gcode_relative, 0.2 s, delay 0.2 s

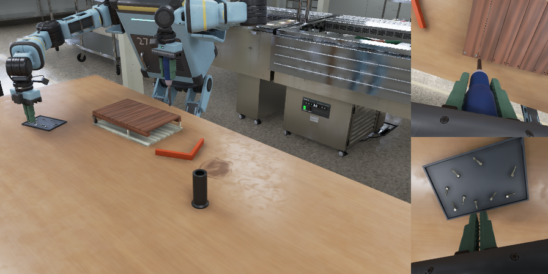R 658 -248 39, 0 0 -100, 5 100 0, 4. L 424 242 211, 0 0 -100, -22 -98 0, 34. Base. Camera 1590 935 619, -81 -38 -44, -42 91 0

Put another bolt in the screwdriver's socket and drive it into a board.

T1 G91 G1 X-3.1 Y-0.1 Z-5.3 A0.1 B0.2 C-0.5 S7.0
T2 G91 G1 X1.0 Y0.2 Z-5.1 A0.0 B0.0 C0.0 S20.1
